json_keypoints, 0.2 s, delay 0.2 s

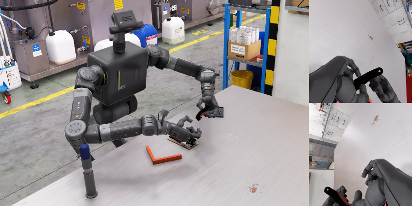R 584 -39 147, 0 100 -1, 84 -1 -55, 21, tips 17 22 107, 16 73 108, 7 44 74, -10 40 66, -21 39 59. L 559 42 163, 7 -98 -16, -78 -15 61, 10, tips 19 -29 107, 19 -63 108, 6 -45 63, -10 -43 56, -22 -42 51. Base. Camera 1511 -1185 973, -65 63 -44, 71 70 -5
{"right": {"points": [583.7, -158.5, 148.4, 566.8, -38.4, 158.6, 601.2, -38.7, 136.0], "thumb": [16.6, 21.9, 106.5], "index": [16.5, 72.5, 108.1], "middle": [6.5, 43.6, 74.2], "ring": [-9.6, 40.2, 66.1], "little": [-21.4, 39.5, 59.2]}, "left": {"points": [550.4, 159.7, 182.4, 546.9, 39.2, 172.0, 570.3, 43.9, 153.7], "thumb": [19.3, -28.9, 107.2], "index": [18.7, -62.8, 108.0], "middle": [6.4, -45.1, 62.6], "ring": [-10.0, -42.9, 55.9], "little": [-22.2, -41.8, 50.7]}, "base": [0.0, 0.0, 0.000]}

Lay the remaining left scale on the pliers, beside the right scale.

{"right": {"points": [586.7, -146.8, 147.5, 570.6, -26.6, 158.2, 604.7, -27.0, 135.8], "thumb": [16.7, 21.7, 107.2], "index": [16.3, 72.5, 108.1], "middle": [6.5, 43.6, 74.3], "ring": [-9.6, 40.2, 66.2]}, "left": {"points": [592.4, 112.2, 158.4, 584.2, -7.9, 163.1, 600.9, -7.8, 152.1], "thumb": [18.6, -37.6, 102.9], "index": [20.1, -52.4, 102.4], "middle": [6.4, -44.5, 63.1], "ring": [-10.1, -42.7, 56.1], "little": [-22.0, -41.8, 50.7]}, "base": [0.0, -0.2, 0.000]}
